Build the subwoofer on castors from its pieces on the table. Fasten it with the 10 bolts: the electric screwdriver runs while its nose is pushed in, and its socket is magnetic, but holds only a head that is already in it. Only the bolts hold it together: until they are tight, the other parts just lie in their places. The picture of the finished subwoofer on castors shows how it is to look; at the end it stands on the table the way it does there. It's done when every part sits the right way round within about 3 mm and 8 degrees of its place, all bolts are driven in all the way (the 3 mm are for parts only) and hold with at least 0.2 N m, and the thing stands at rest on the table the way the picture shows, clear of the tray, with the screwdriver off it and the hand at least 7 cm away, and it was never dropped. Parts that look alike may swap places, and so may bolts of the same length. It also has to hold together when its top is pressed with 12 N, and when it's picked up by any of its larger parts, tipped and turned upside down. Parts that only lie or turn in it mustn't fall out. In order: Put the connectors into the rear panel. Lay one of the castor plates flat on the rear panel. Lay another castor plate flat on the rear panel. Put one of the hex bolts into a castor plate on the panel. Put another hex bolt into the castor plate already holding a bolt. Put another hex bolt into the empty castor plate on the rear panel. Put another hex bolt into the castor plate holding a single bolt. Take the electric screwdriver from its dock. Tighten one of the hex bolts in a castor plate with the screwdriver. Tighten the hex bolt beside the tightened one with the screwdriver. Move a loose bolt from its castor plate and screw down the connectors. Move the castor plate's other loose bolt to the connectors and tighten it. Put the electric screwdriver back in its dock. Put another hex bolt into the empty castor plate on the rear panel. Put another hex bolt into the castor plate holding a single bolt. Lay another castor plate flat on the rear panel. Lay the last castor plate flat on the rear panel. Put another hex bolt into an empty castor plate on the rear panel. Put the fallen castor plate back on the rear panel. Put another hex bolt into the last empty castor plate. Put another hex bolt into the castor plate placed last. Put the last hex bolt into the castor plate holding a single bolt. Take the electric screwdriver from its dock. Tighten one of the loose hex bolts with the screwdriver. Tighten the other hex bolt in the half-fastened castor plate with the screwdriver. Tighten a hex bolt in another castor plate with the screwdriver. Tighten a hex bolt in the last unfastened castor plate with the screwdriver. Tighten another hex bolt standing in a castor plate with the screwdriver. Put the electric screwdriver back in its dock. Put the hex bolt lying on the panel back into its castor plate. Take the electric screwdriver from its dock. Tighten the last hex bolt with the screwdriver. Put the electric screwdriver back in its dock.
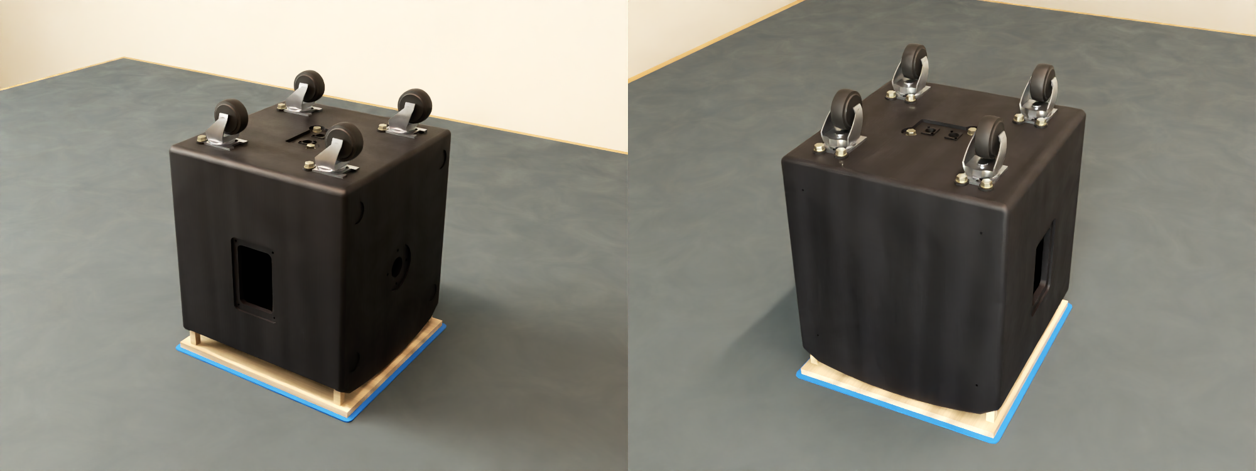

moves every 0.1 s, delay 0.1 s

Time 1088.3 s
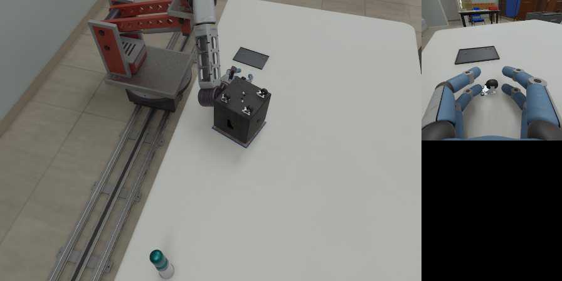C558 R533742484554536576582500442037t519473647i518526647m482526646r482473646e489660510

hold
hold
hold
hold
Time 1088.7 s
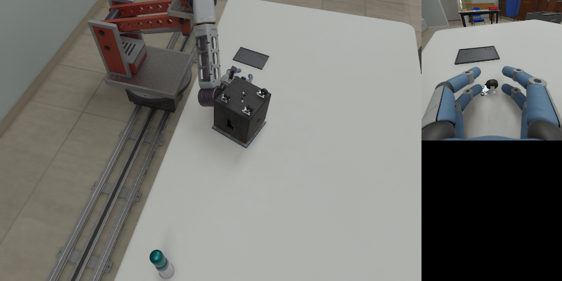C558 R533742484554536576582500442037t519473647i518526647m482526646r482473646e489660510

hold
hold
hold
hold
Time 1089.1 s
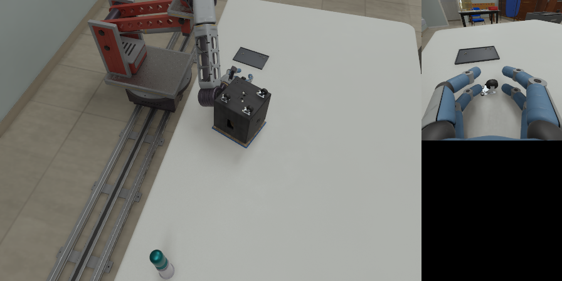C558 R533742484554536576582500442037t519473647i518526647m482526646r482473646e489660510

hold
hold
hold
hold
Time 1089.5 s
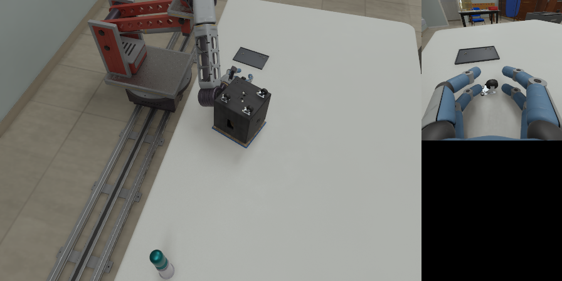C558 R533742484554536576582500442037t519473647i518526647m482526646r482473646e489660510

hold
hold
hold
hold
hold
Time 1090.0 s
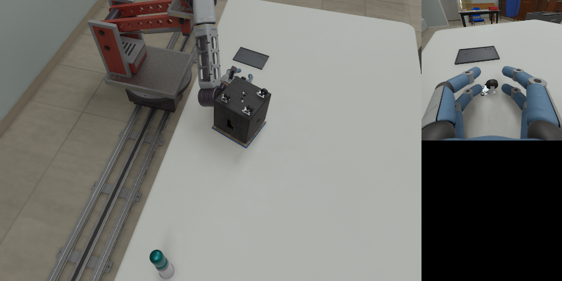C558 R533742484554536576582500442037t519473647i518526647m482526646r482473646e489660510

hold
hold
hold
hold
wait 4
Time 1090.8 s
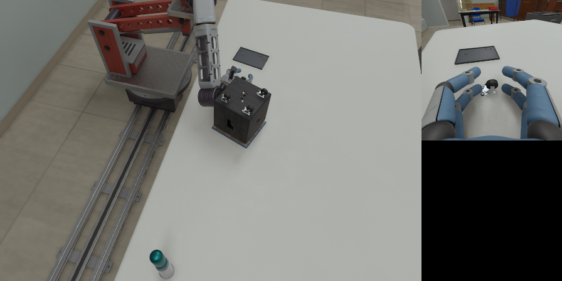C558 R533742484554536576582500442037t519473647i518526647m482526646r482473646e489660510

hold
hold
hold
hold
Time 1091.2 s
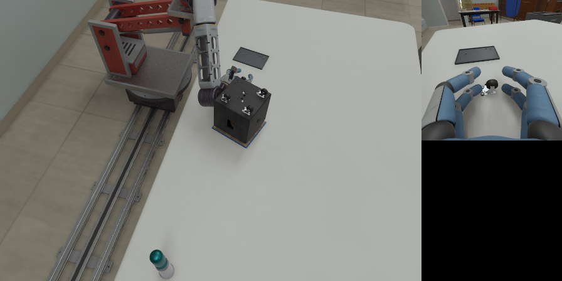C558 R533742484554536576582500442037t519473647i518526647m482526646r482473646e489660510

hold
hold
hold
hold
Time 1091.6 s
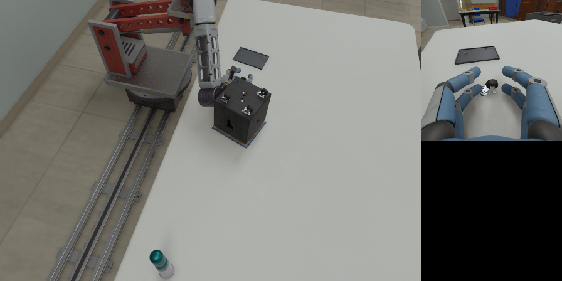C558 R533742484554536576582500442037t519473647i518526647m482526646r482473646e489660510

hold
hold
hold
hold
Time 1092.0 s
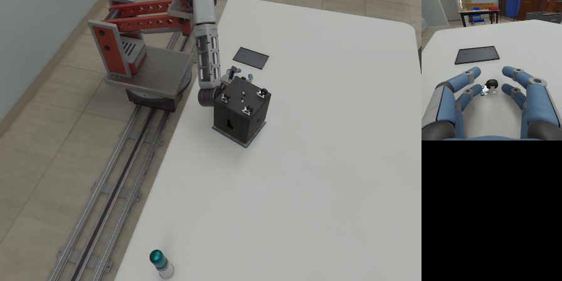C558 R533742484554536576582500442037t519473647i518526647m482526646r482473646e489660510

hold
hold
hold
hold
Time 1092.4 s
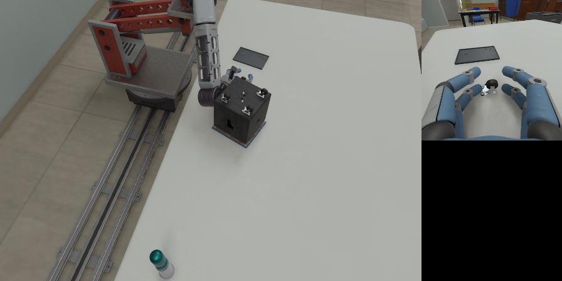C558 R533742484554536576582500442037t519473647i518526647m482526646r482473646e489660510

R500499500500502500500
R500499500500503500500
R499498500500505500500
R500498500500506500500
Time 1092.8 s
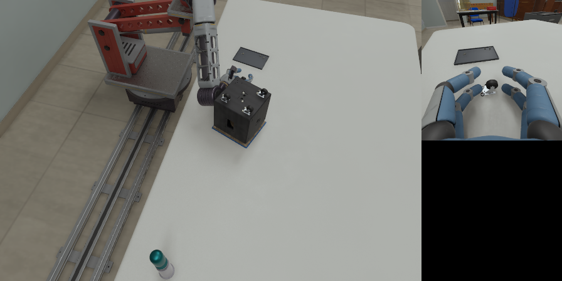C558 R533741484556536575580500440037t519473647i518526647m482526646r482473646e489659510

R499495500500507500500
R498493499500507500500
R497489498499508501500
R497487498497508502500
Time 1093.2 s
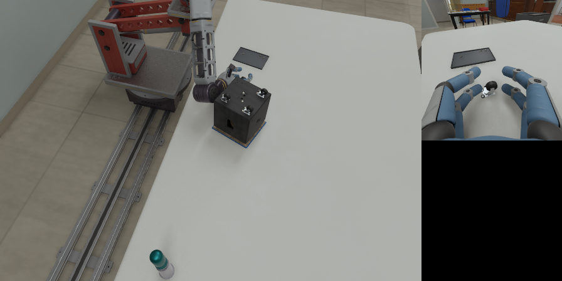C558 R532739484563536569574499433037t519473647i518526647m482526646r482473646e486654511

R499485499493506506500
R502485501490503511500
R505485504485500516500
R506486507480498521500
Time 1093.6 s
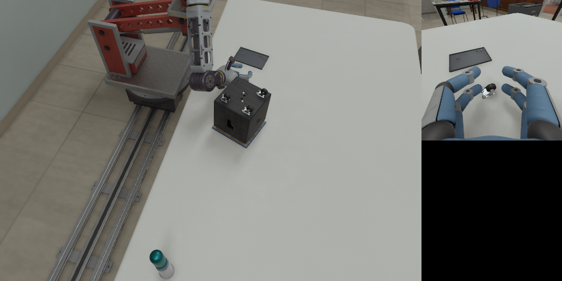C558 R532734484565547560568499427037t519473647i518526647m482526646r482473646e485641515

R507486508478496523500
R507487507477494523500
R506490505479491519500
R505493504481488514500
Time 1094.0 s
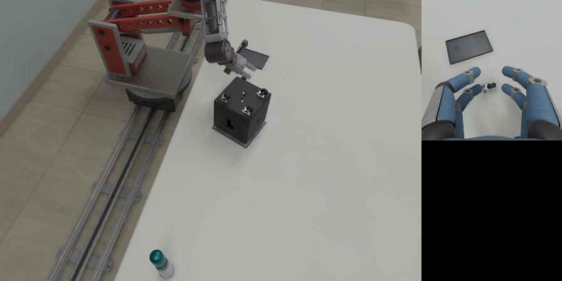C558 R534730486543579543572498431037t519473647i518526647m482526646r482473646e493619529

R503499503484482509500
R502501502486476504500
R502504500488471501500
R502504500489469500500
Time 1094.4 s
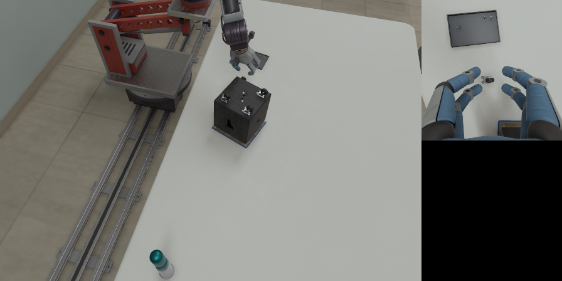C558 R535729487523593529587494452037t519473647i518526647m482526646r482473646e499610538

R502505499489469500500
R501504499490471499500
R501505499490471499500
R501505498489470499500
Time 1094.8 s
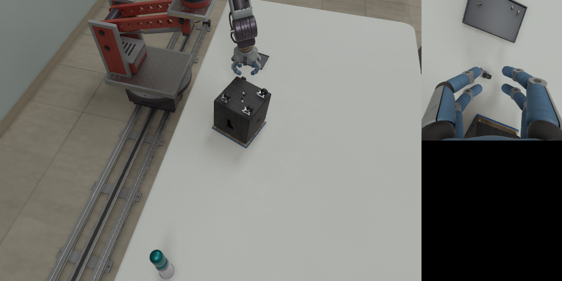C558 R535731486512597522599489495037t519473647i518526647m482526646r482473646e503609540

R502506498488469499500
R501505497488469499500
R501505496489469500500
R501505495489469500500
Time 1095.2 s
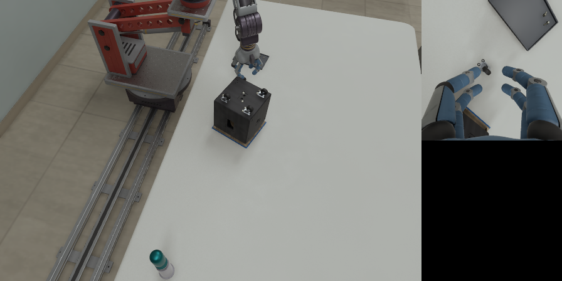C558 R536733485507599510591490540037t519473647i518526647m482526646r482473646e505607543

R501505496490472499500
R501504497491476499500
R501504498493482500500
R500503498495488500500
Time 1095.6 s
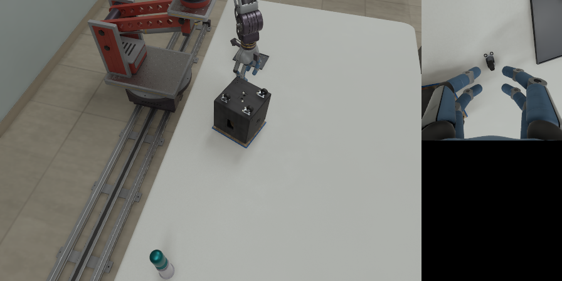C558 R536735483506600498567497574037t519473647i518526647m482526646r482473646e506606545

R500501498498493500500
hold
hold
hold
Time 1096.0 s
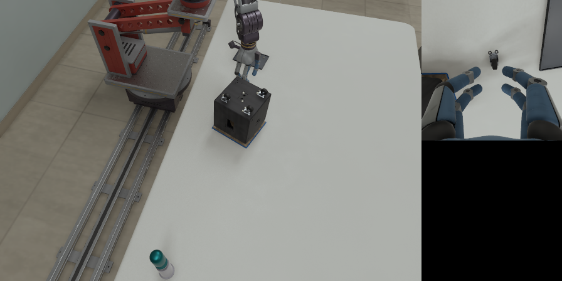C558 R536736482506600495557501582037t519473647i518526647m482526646r482473646e506605545

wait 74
R500502501500499500500t500502500i500498500m500498500r500502500
R501510503500496499500t500505500i500495500m500495500r500505500
R503517505499493499500
R502519504499493499500t500504499i500494499m500495499r500505499
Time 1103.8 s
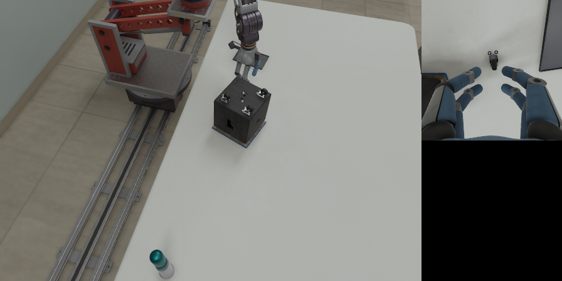C558 R537737483507600495556500583034t519475647i518525647m482525646r482475646e506606545

R502515502500496500500t500511497i500484495m500484495r500516495
R501511501t500501500i500499500m500500501r500501500
R501507501t500498501i500503501m500503501
Rt500494502i500508503
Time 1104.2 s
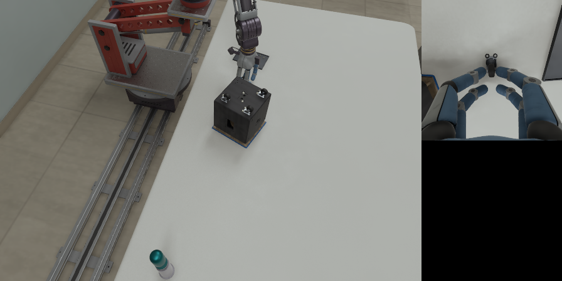C558 R538744484508600495550500586015t519484645i518514644m482514644r482486644e508609542

R500501500r500496501
Rt500499500i500502500
hold
hold
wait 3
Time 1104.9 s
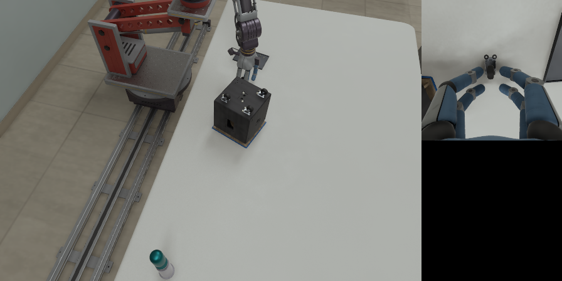C558 R538745484508600495550500586028t519478646i518522646m482521646r482479646e508610542

Rt500503500i500497500m500497500r500502500
Rt500505500i500495500m500496500r500504500
Rm500496500
Rt500505500i500495500m500496500r500504500
Rt499500500i500495500m500496500r500504500
Rt500499500i500495500m500496500r500504500
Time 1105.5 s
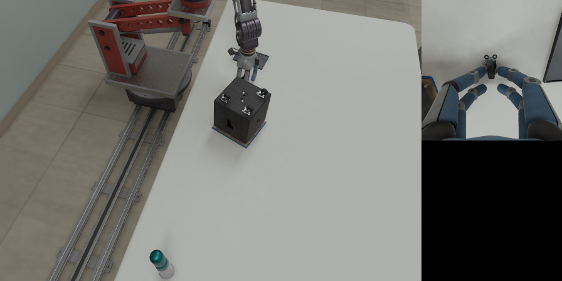C558 R538745484508600495550500586018t519483647i518517646m482517646r482482646e508610542

Ri500501500m500496500r500504500
Ri500501500m500496500r500504500
Rm500496500r500504500
Rm500496500r500504500
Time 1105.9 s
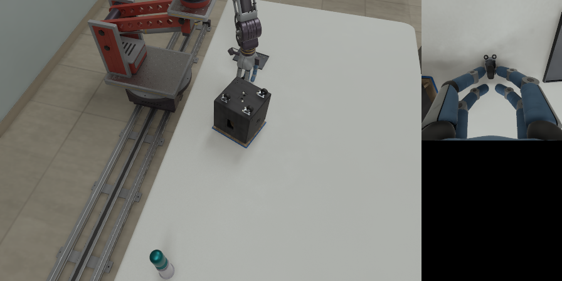C558 R538745484508600495550500586019t519482647i518516647m482513646r482487646e508610542

Rm500496500r500505500
Rm500495500
Rm500495500r500505500
Rt500501500i500498500m500499500r500501500
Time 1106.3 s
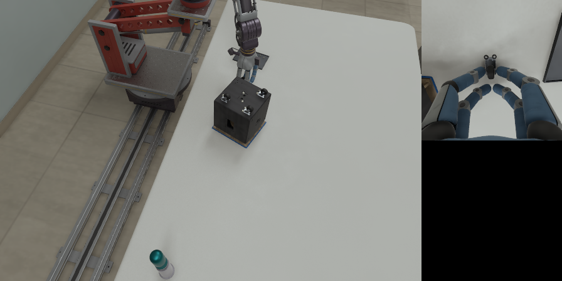C558 R538745484508600495550500586019t519482647i518516647m482508646r482492646e508610542

Rt500505499i500493498m500495498r500505498
Rt500509497i500487496m500490495r500510495
Rt500510496i500485494m500487493r500513493
Rm500488494r500512494
Rt500510496r500512494
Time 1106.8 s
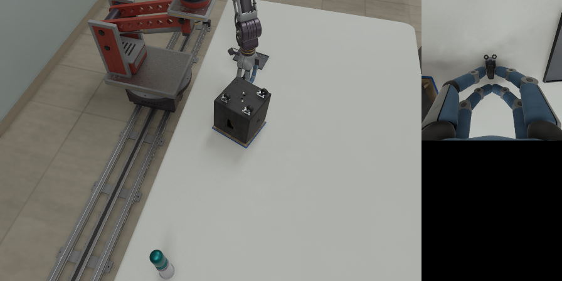C558 R538745484508600495550500586014t519484646i518514647m482506646r482494646e508610542

Rt500509497
hold
hold
R500498500
R499495500
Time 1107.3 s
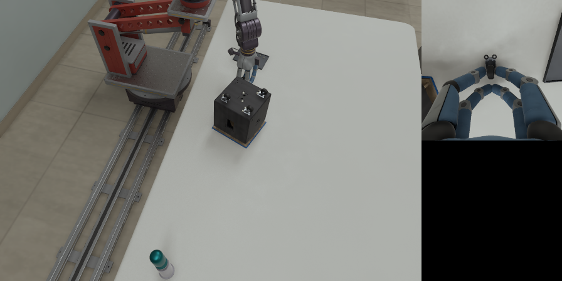C558 R538745484508600495550500586014t519484646i518514646m482505646r482494646e508610542

R499490500
R499485500
R500478497
R500470493
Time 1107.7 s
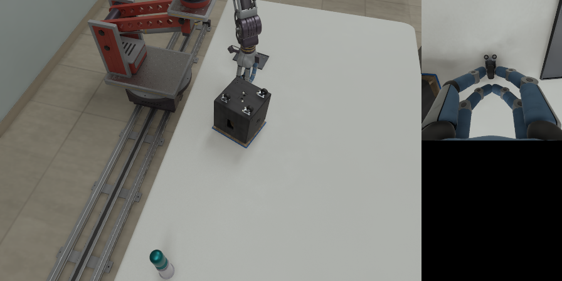C558 R537741484508600495550500586014t519484646i518514646m482505646r482494646e507607544

R499461489500501500500
R499455486
R498451484500502500500
R497449482500502500500
